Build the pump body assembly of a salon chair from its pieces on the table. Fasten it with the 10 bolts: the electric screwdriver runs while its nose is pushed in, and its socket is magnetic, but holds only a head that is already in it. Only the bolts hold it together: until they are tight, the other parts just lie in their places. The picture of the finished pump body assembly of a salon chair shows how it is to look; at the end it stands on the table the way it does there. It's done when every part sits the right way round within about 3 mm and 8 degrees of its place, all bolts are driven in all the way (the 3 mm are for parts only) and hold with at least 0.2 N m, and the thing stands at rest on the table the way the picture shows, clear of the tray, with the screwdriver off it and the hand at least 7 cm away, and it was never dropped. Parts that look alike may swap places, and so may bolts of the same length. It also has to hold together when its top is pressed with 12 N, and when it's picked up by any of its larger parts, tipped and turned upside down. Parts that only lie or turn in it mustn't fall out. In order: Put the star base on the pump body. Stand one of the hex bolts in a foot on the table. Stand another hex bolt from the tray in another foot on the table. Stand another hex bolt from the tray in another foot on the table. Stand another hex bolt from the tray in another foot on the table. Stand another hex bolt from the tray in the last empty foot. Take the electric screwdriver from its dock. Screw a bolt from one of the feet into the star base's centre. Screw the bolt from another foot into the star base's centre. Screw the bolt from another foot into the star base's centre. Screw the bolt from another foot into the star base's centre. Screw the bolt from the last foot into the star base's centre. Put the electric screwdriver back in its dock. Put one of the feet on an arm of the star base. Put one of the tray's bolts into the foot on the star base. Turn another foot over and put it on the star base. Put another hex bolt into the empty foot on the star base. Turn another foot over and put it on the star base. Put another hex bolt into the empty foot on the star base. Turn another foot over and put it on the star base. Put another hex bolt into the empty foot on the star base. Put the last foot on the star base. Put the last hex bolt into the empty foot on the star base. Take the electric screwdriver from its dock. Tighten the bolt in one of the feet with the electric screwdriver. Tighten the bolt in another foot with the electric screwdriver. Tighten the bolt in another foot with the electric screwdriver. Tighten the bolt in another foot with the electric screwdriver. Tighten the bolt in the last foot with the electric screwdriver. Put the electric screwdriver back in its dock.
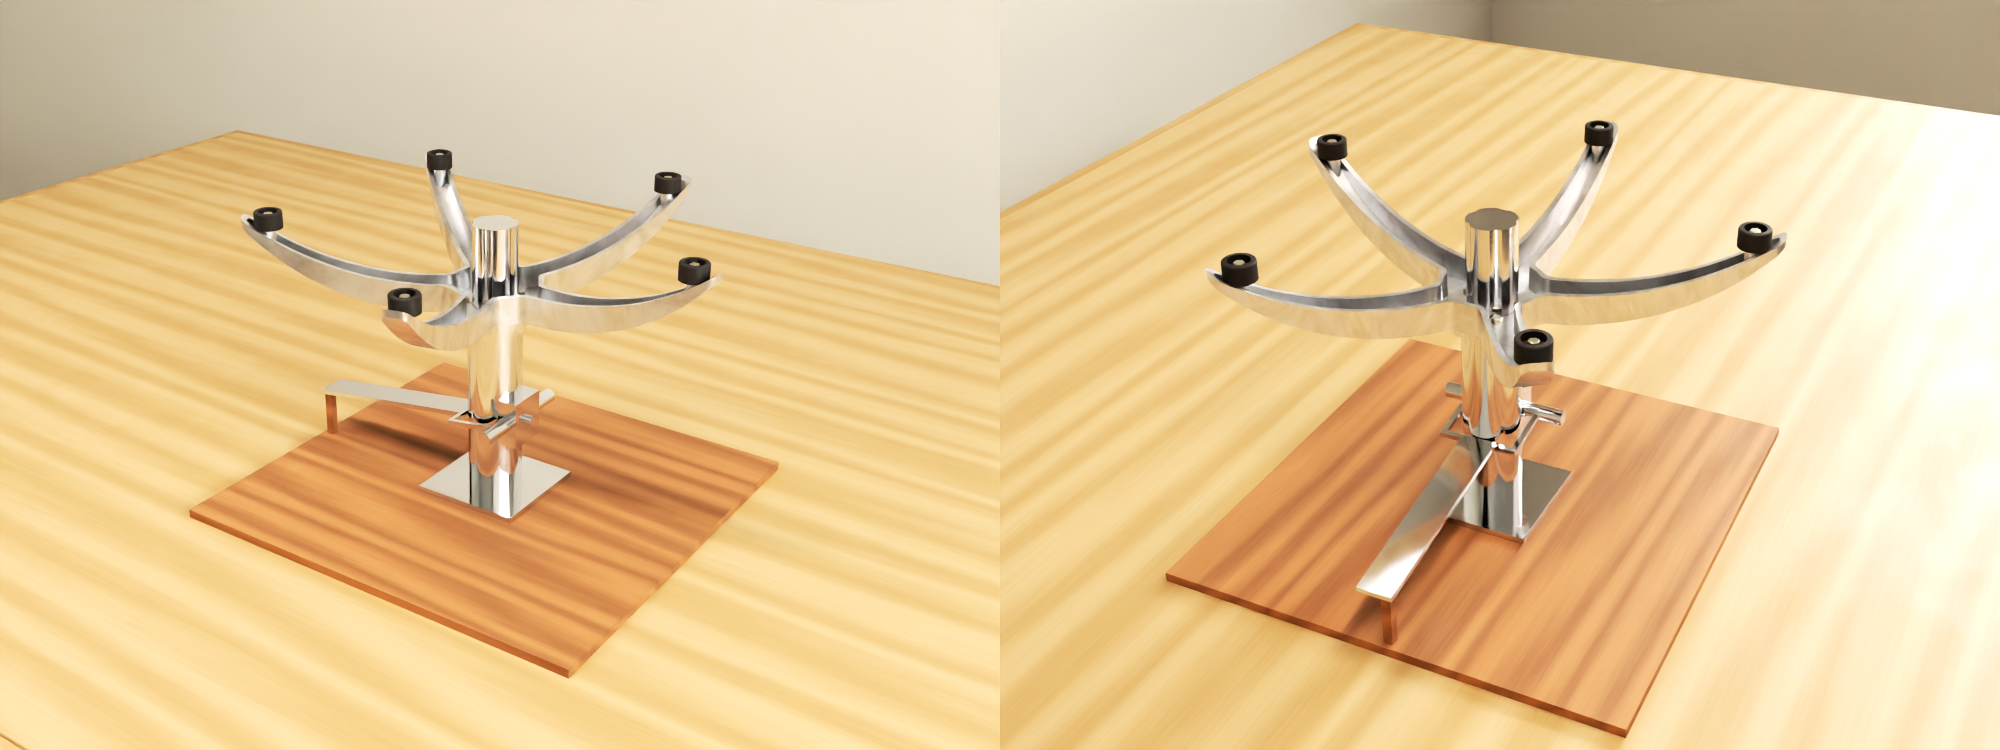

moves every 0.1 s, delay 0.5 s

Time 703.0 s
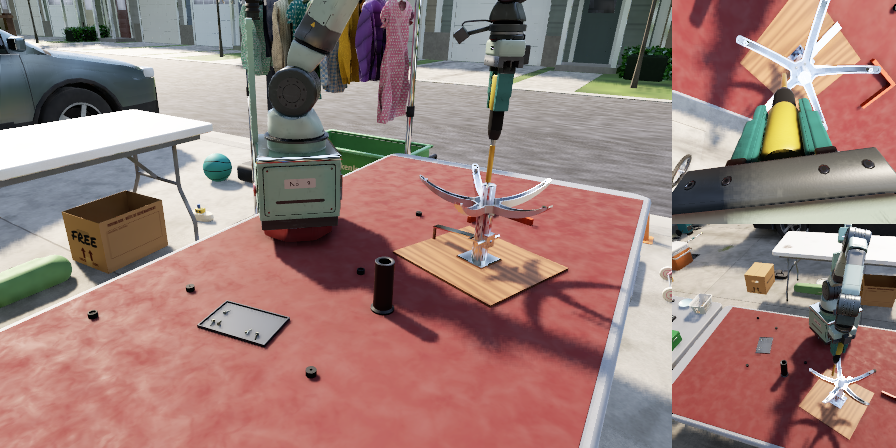C523 R584540507500600497499503600034e517457548

R500525502
R499523500
R499518499
R500512500
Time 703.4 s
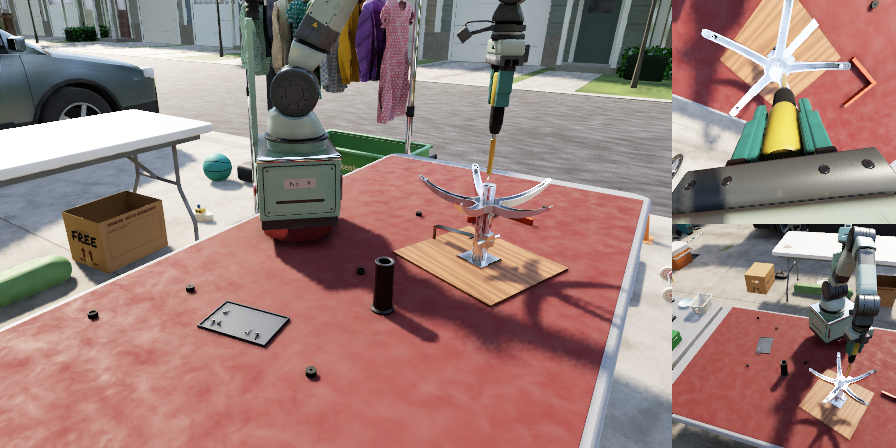C523 R589542520500600498498502600034e517457552

R500507500
hold
R500500500
hold
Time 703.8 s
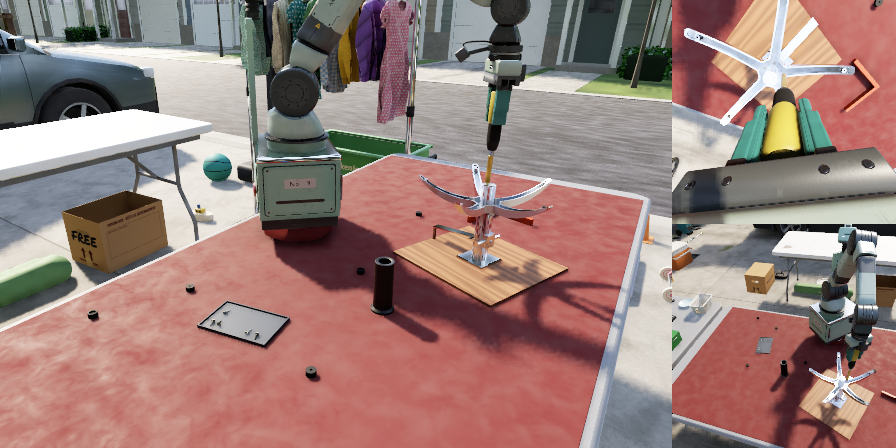C523 R589552521500600499498501600034e521459552

hold
hold
hold
hold
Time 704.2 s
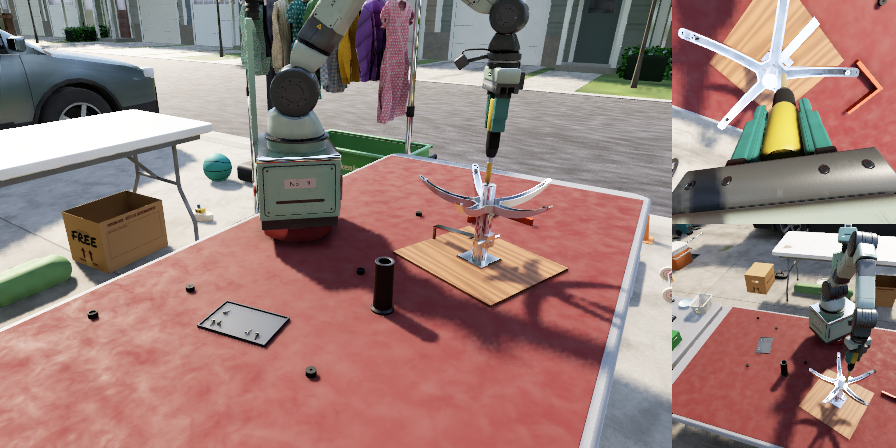C523 R589555521500600499498501600034e522460552

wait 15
R500500499
R499500497
R499501496
hold
R500500498
hold
hold
hold
hold
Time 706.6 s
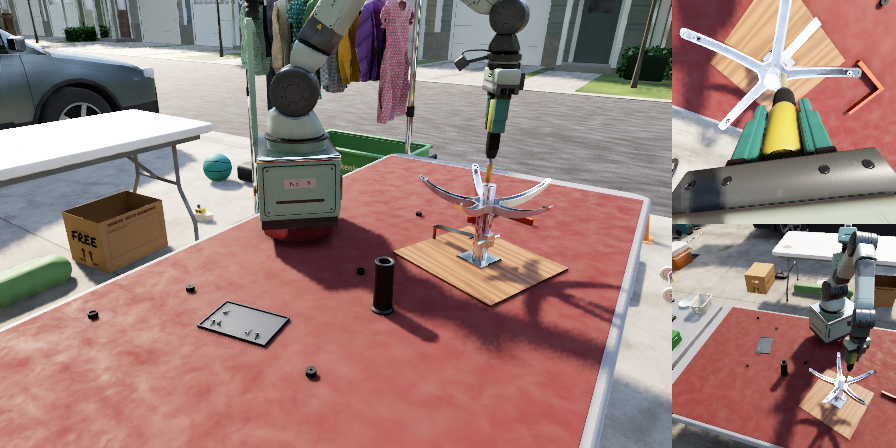C523 R589555520500600499498501600034e522460552

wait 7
R500499500500500501500
hold
hold
hold
hold
hold
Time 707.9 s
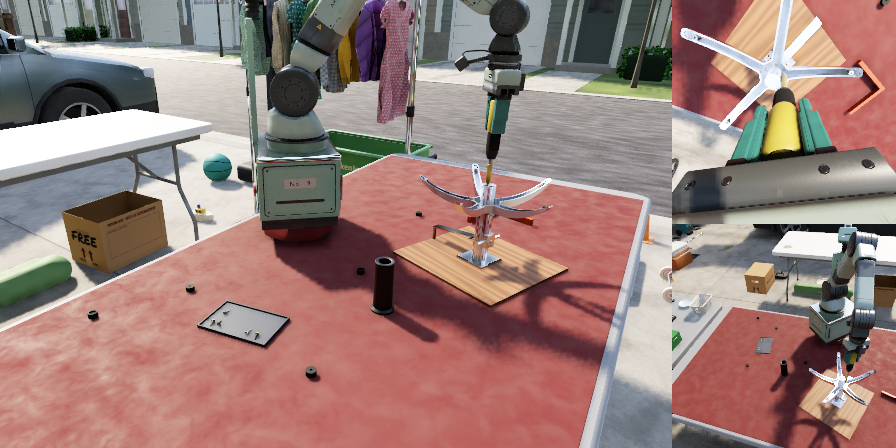C523 R589555519500600499498501600034e523460552

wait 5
R499500500
R499502500
R500503500
R500503500
R500499500
hold
hold
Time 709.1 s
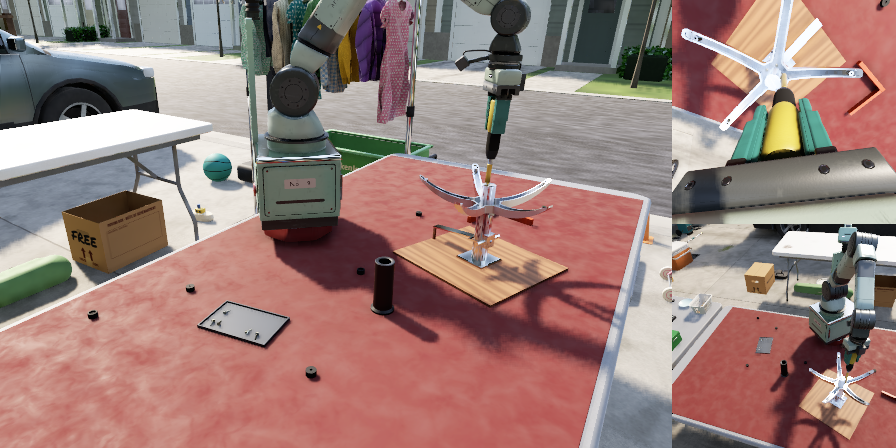C523 R588555519499600499498501600034e523460552

hold
hold
hold
hold
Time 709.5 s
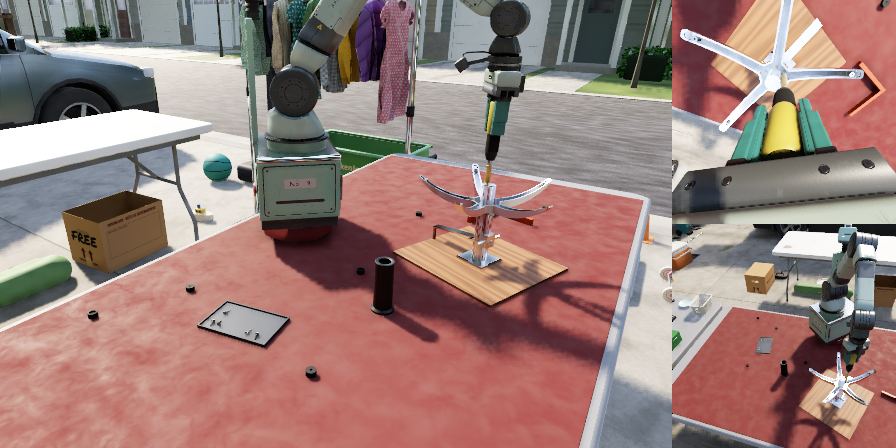C523 R588556519499600499498501600034e523460552

hold
R500500501
hold
R501500501
R501500500
R501500499
hold
R500499499
R499499499
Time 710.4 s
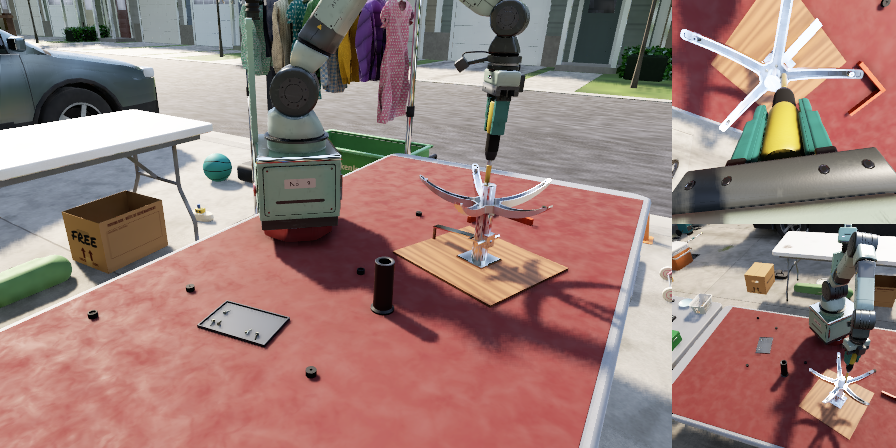C523 R588556520499600498498502600034e523460552

hold
hold
R499499500
hold
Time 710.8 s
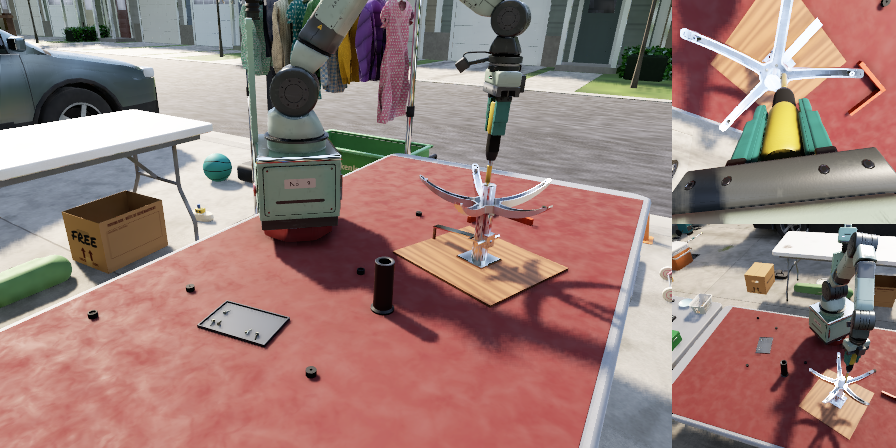C523 R589556519499600499498501600034e523461551

R499500501
hold
R500500501
hold
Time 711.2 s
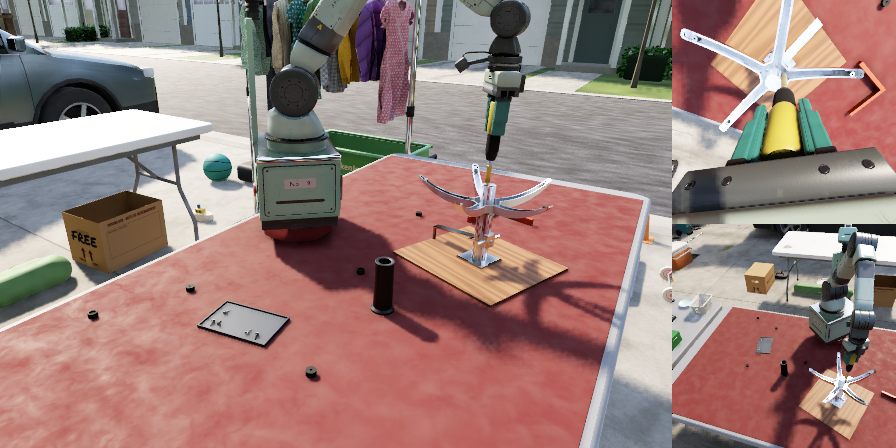C523 R588556519499600499498501600034e523460551

R501499500
hold
hold
hold
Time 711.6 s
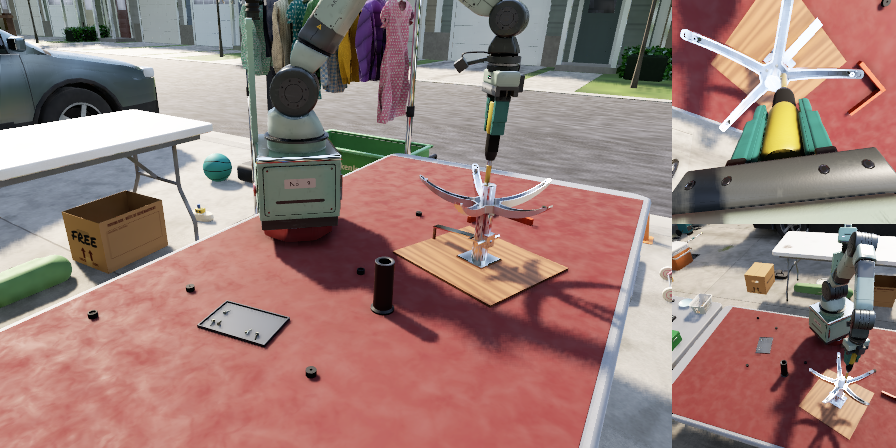C523 R588556519500600498498502600034e523460552

hold
hold
hold
R500499501
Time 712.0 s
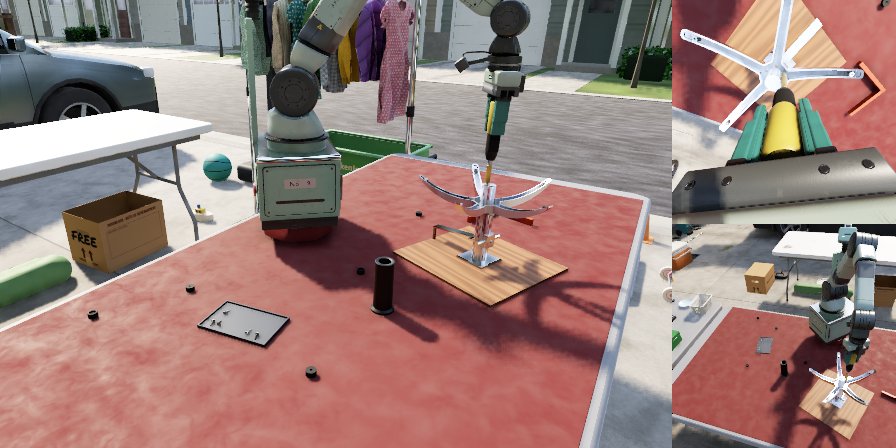C523 R588556519499600499498501600034e523460552

hold
R499500501
R499500500
hold
R499499499
hold
R500499499
R501500499
R501500499
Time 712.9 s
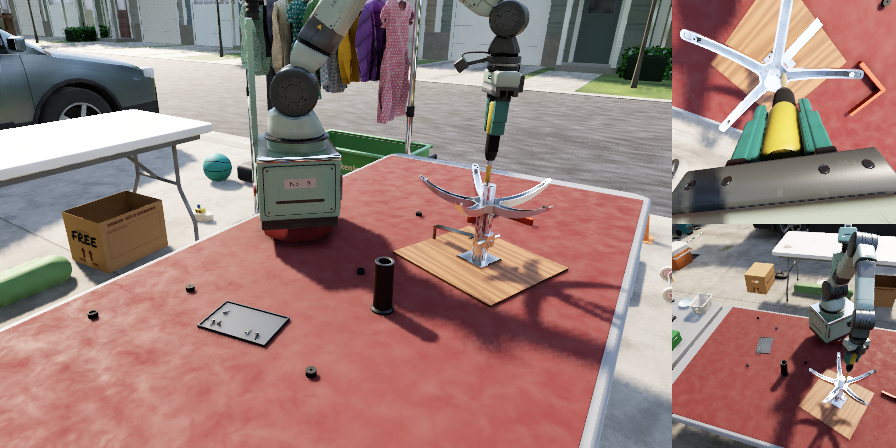C523 R588556520499600498498502600034e523460552

hold
R501499500
hold
R501500501
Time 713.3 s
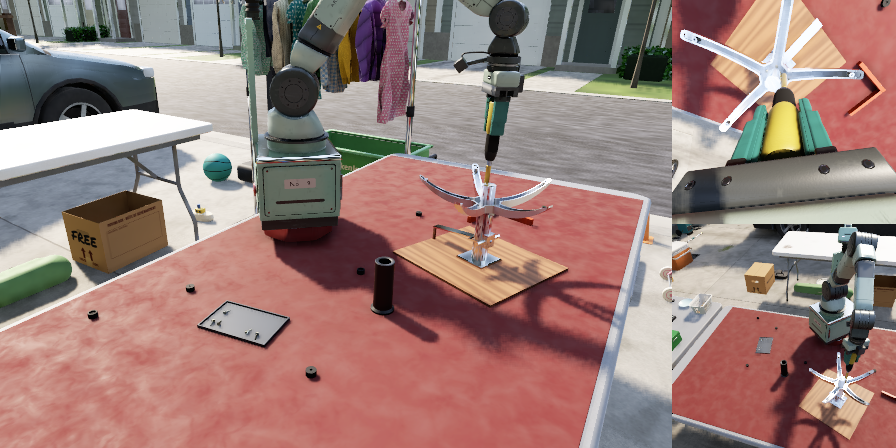C523 R588556519499600499498501600034e523460551

hold
R500500501
hold
R499499500
